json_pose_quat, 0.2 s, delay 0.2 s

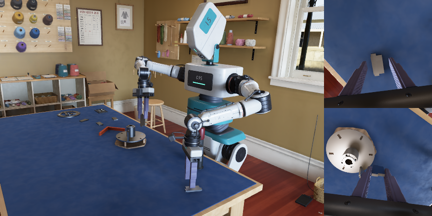R 436 -152 179, 16 23 -96, -30 94 17, 32. L 522 362 42, -1 0 -100, -44 -90 0, 58. Base. Camera 1215 1081 622, -58 -78 -26, -81 59 3
{"right": {"position": [0.436, -0.152, 0.179], "rotation": [0.096, -0.144, 0.980, 0.102], "gripper": 0.032}, "left": {"position": [0.522, 0.362, 0.042], "rotation": [0.001, -0.974, 0.226, 0.003], "gripper": 0.058}, "base": [0.000, 0.000, 0.000]}

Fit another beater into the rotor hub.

{"right": {"position": [0.436, -0.159, 0.125], "rotation": [0.099, -0.169, 0.976, 0.091], "gripper": 0.000}, "left": {"position": [0.522, 0.362, 0.043], "rotation": [0.000, -0.974, 0.226, 0.002]}}
